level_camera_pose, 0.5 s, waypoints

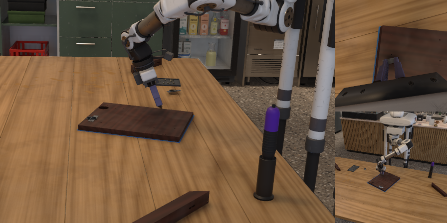R -6 534 1732, 37 93 5, 13 0 -99, 17. Base. Camera 591, 1 31 95, 100 -5 0
R499634683537593505513500401017 B500500500

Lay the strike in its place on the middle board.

R474631663498600499552500415000
